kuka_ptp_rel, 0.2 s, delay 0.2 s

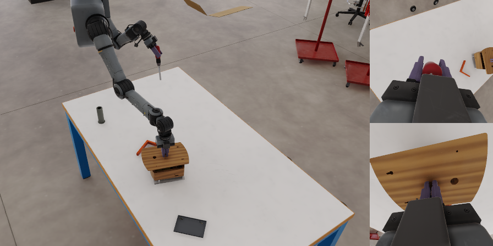R joints 16 29 58 58 3 -90 23, 294 -758 907, -2 -1 -100, -100 -2 2, 7. L joints 20 4 -58 124 26 -96 20, 403 -90 1145, 50 -37 -78, -36 -91 20, 39. Torso joints 568. Base. Camera 15 -2104 2277, 21 74 -64, 97 -25 3

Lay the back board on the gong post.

R: PTP_REL {A1 0.35, A2 0.32, A3 0.08, A4 -1.56, A5 0.02, A6 1.02, A7 0.11}
R: GRIP(0.0)
L: GRIP(0.3)
